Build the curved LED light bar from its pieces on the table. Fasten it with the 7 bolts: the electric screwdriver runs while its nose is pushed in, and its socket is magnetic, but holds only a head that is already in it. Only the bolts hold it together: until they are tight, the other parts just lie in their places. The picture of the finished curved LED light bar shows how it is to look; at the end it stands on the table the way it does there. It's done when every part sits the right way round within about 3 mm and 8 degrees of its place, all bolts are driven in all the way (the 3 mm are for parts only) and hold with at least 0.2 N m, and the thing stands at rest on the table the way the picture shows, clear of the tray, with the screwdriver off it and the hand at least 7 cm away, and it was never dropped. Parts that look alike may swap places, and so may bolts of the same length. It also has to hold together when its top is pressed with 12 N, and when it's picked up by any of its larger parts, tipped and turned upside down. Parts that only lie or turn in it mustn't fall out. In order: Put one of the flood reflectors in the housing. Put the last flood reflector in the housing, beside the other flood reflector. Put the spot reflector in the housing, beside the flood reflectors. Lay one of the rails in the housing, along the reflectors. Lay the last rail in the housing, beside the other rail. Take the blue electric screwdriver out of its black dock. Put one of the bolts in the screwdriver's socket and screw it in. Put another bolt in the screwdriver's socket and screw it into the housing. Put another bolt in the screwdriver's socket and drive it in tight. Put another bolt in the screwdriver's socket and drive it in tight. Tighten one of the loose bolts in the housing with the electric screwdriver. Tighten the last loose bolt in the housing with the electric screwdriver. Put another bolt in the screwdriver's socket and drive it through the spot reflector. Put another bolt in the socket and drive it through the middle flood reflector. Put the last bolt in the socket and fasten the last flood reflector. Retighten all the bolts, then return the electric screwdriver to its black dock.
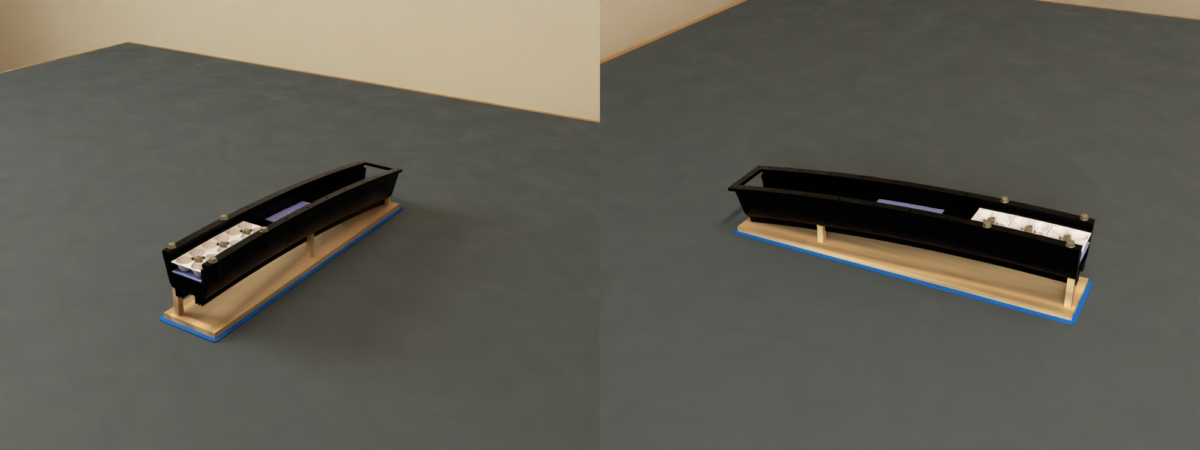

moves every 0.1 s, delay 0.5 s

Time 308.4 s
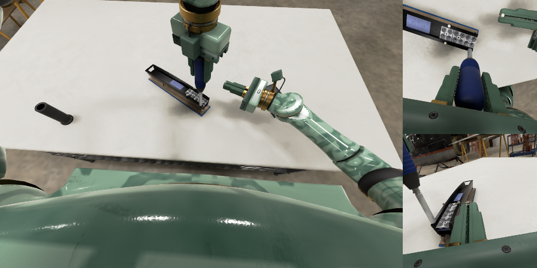C570 R521598333413507548548501588002e612590248 L500575318499600499584500445032e427519310

L534476520
L536477522
L532482521
L525487517
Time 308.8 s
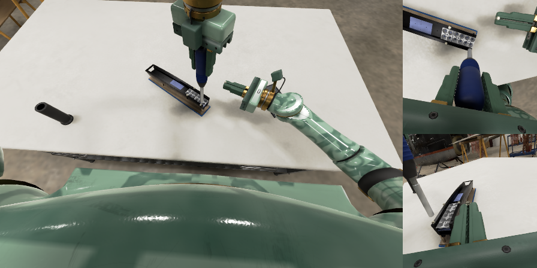C570 R521598333413507548548501588002e612590248 L503568321499600499584501445032e432514310

L516493511
L508496505
hold
hold
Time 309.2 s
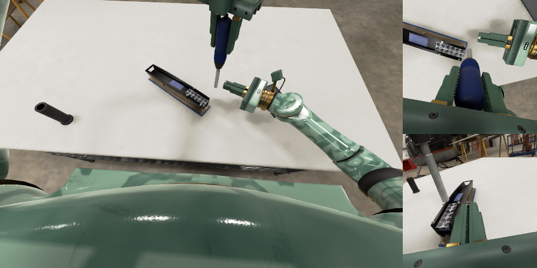C570 R521598333413507548548501588002e612590248 L518558330499600499584500445032e449510308

hold
hold
hold
hold
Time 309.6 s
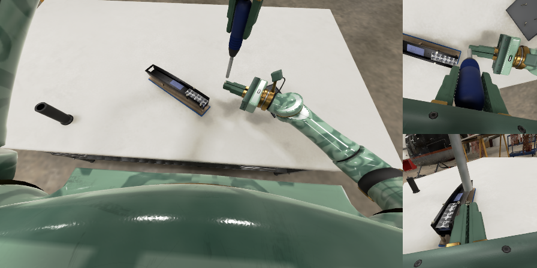C570 R521598333413507548548501588002e612590248 L523556334499600499584501445032e455510307

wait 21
L499500499
L497502497
L496504496
L497505496
L499505497
R500499499 L500504498
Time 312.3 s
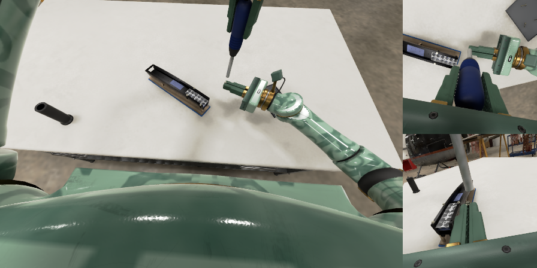C570 R521598333413507548548501588002e612590248 L522557334499600500584501445032e455510307

L500503499
L499502500
L499501500
L500501499
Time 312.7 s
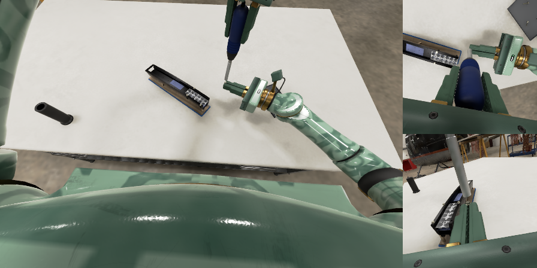C570 R521598333413507548548501588002e612590248 L521559332499600500584501445032e453511308

L500502498
L500505498
L500506499
L500505499
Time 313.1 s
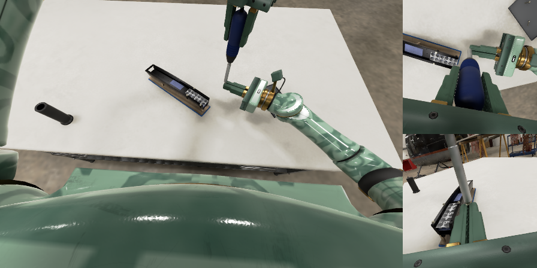C570 R521598333413507548548501588002e612590248 L521561333499600500584501445032e453512308

hold
hold
hold
hold
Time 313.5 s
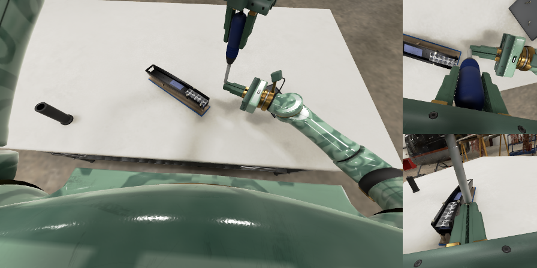C570 R521598333413507548548501588002e612589248 L521562332499600500584501445032e453513308

L500501500
hold
hold
L500499499
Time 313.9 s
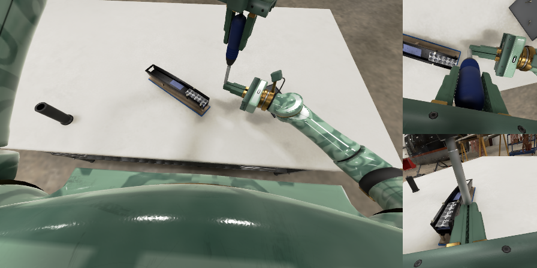C570 R521598333413507548548501588001e612589248 L522562332499600499584500445032e453513308

L499497499
L499497500
L500498500
hold
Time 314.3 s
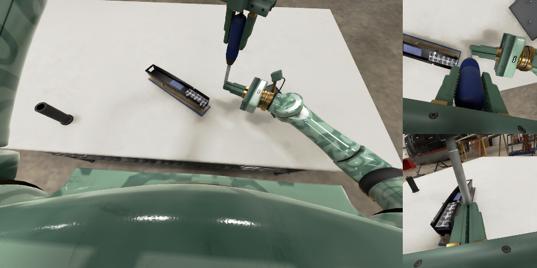C570 R521598333413507548548501587002e612589248 L522562332499600499584501445032e453513308

hold
hold
hold
hold
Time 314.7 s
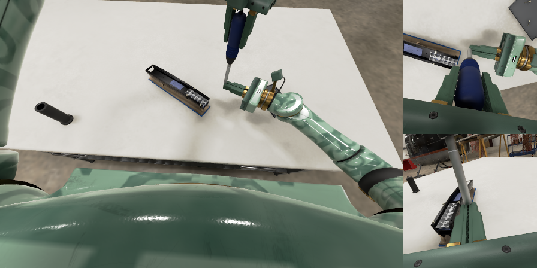C570 R521597333413507548548501588001e612589248 L521561332499600499584500445032e453513308

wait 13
R500500499500500500514
R500500499500500500509
hold
R500499500
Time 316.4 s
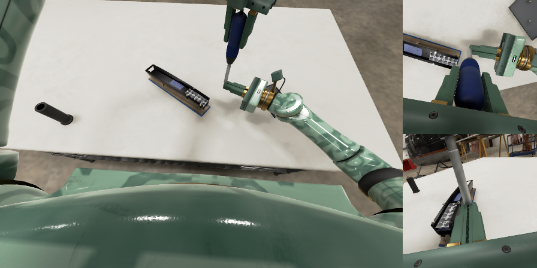C570 R521598333413507548548501588001e612590248 L521561332499600499584501445032e453513308

L499498499
R503498498 L499495499
R507497495499500500500 L498494498
R513499494494500499500 L493496496
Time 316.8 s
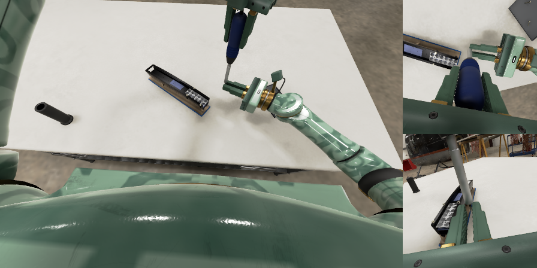C570 R521598333413507548548501588010e612590248 L522562332499600500584501445032e453513308

R517502494487501499500 L486501494
R521505495477503499500 L478509491e475507505
R524508496469505499500 L473516489
R527509499462509499500 L473521489
R528510501458512498500 L476522490
R531511502456517497500 L485513494
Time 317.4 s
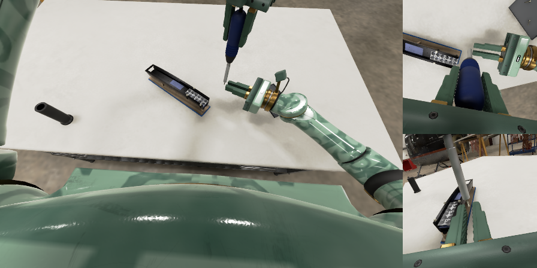C570 R526598331413512548549509587010e617584247 L518561331499600500584501445032e449512309

R532511502456520496500 L495504497
R532510501458524496500
R531511501460526495500
R530510501462529493500
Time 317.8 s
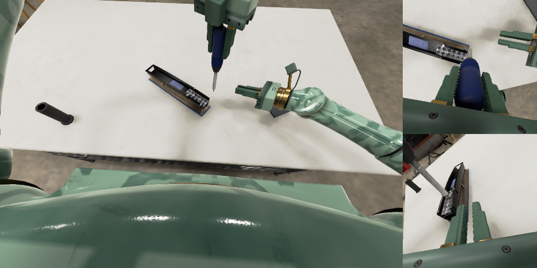C570 R537602330419537545558548565010e628565253 L508570327499600500584501445032e437517311

R530510501464531492500
R530509501467533491500
R530510500469535490500e493490519
R530510500472537488500
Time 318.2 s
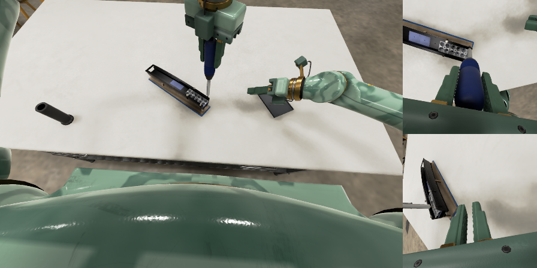C570 R548607331433564538572568514010e630554257 L507571327499600499584501445032e435518311

R530509499475538486500
R530508499478539485500
R528508498482537485500
R523509499487531486500
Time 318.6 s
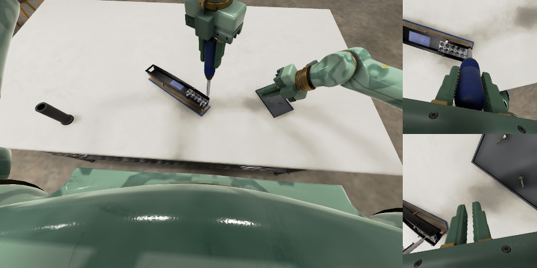C570 R563611331460589523567546442010e629549262 L507571327499600500584501445032e435518311

R518510499491524488500
R510507499494514493500
hold
hold
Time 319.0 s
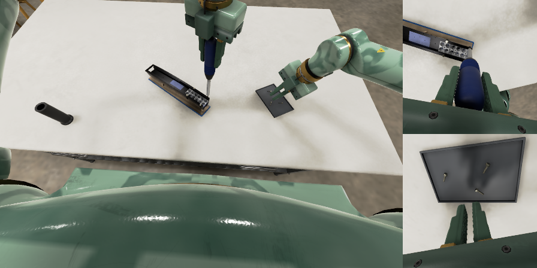C570 R575614330485598510535514407010e625547270 L507571327499600500584501445032e436518311

R498499499500500500500
hold
R499500499
hold
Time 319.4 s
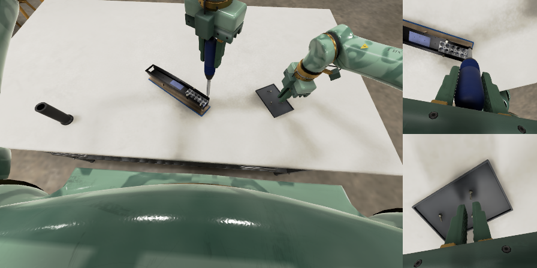C570 R582618330500600500507500400010e622547273 L507571327499600500584501445032e436518311

hold
hold
hold
hold
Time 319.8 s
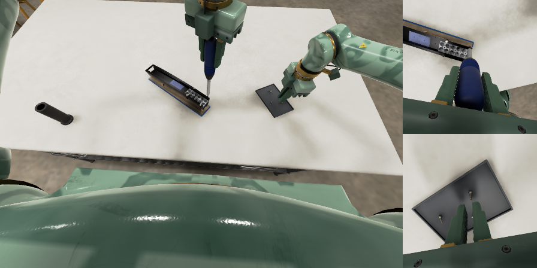C570 R581618330500600500507500400010e622547273 L507571327499600499584501445032e436518311

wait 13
L499499499
L499500500
L499501500
L499501500
L499501499
L500501499
L500502499
L500499499
hold
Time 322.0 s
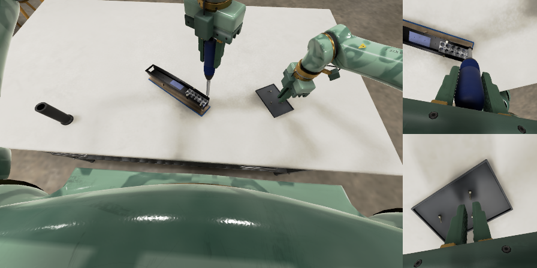C570 R581618330500600500507500400010e622547273 L506571327499600499584501445032e435518311

hold
hold
hold
hold
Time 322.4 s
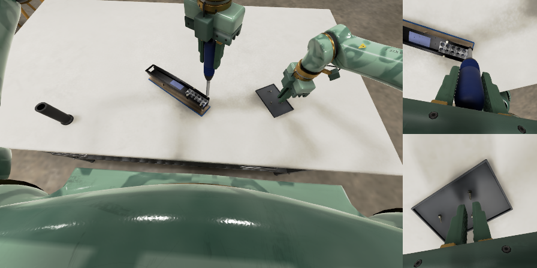C570 R581618330500600500507500400010e622547274 L506572327499600500584501445032e435519311

hold
hold
L500498500
L500497500
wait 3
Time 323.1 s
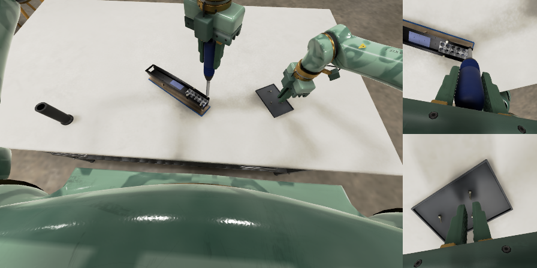C570 R581618330500600500507500400010e622547273 L506572327499600500584501445032e435518311

L500500499
L500501499
L500501499
L500501499
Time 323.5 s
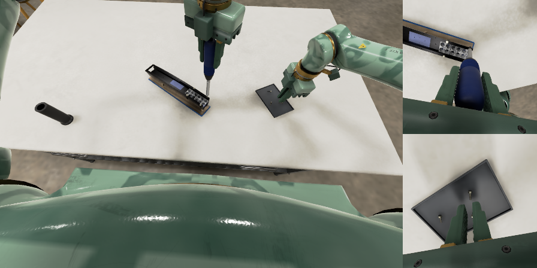C570 R581618330500600500507500400010e622547273 L506571327499600499584501445032e435518311

L500502499
L500502499
L500502499
L500501499
L500502499
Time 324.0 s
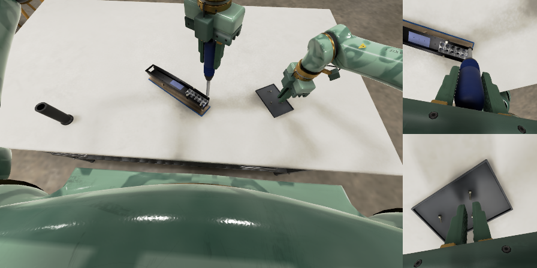C570 R581618330500600500507500400010e622547273 L507572327499600500584501445032e435519311

L500502499
L500499499
L500499500
hold
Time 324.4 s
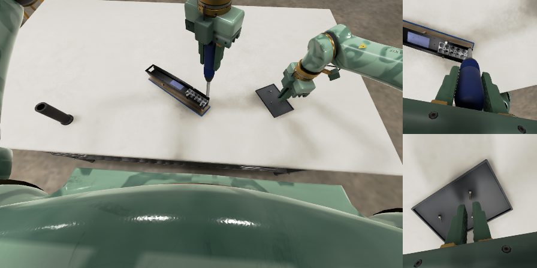C570 R581618330500600500507500400010e622547273 L507574327499600500584501445032e435520311

hold
hold
hold
hold
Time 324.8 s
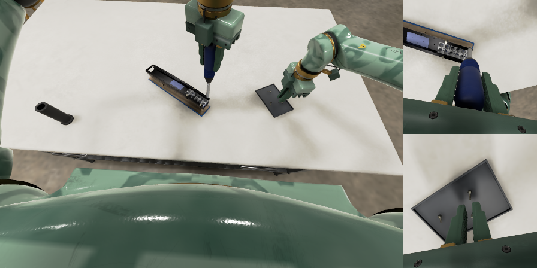C570 R581618330500600500507500400010e622547273 L507574327499600500584501445032e435520311

hold
hold
hold
hold
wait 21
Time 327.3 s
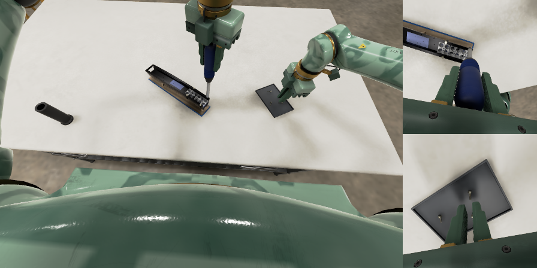C570 R581618330500600500507500400010e622547273 L507574327499600499584501445032e435520311

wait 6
R500500499500501500500
R501501499500503500500
R502503499500505500500 L500500499
R502506499500509500500 L500501500
R502508499500511500500 L500502500
R501510499500511500500 L499503500
R501510499500509500500 L499504500
R500508499
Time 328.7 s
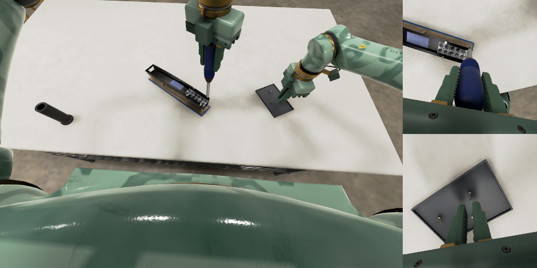C570 R581618330500600499504499400010e622548273 L507574327499600499584501445032e435520311

R500506499501502500500 L500503500
hold
L500503499
hold
